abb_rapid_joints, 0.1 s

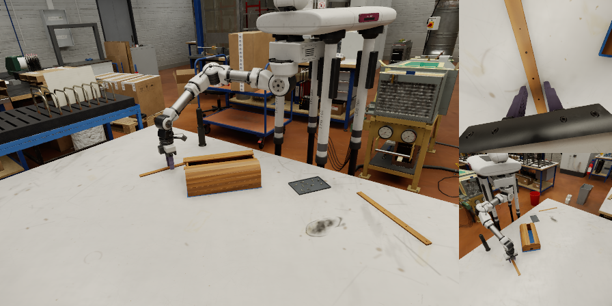R joints 62 98 -121 85 -78 60 -159, 748 -239 13, 0 0 -100, 6 100 0, 34. Torso joints 654. Base. Camera 1156 1006 661, -47 -77 -42, -84 54 -5
MoveAbsJ [62.1,98.2,-120.7,85.1,-77.7,60.5,-158.8], vmax, fine, tool0;
g_MoveTo 33.6;
Set_torso [653.7];
Set_base [0.0,0.0,0.0];

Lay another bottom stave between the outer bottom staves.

MoveAbsJ [62.1,98.3,-120.5,85.2,-77.6,60.6,-158.8], vmax, fine, tool0;
g_MoveTo 29.6;
